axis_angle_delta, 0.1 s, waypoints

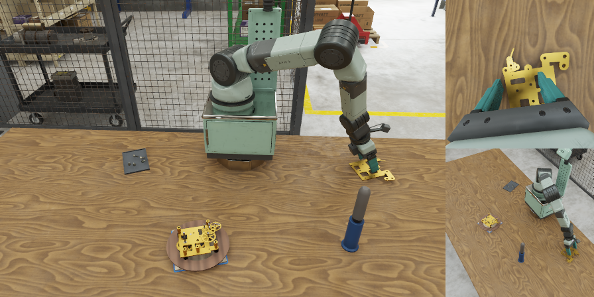R 41 480 24, -13 42 -90, 96 29 0, 73. Camera 1105 63 806, -82 -10 -57, -10 99 -3

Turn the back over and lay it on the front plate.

position: 0.1 -0.1 -0.2; rotation: -0.58 -0.26 0.77 0.2
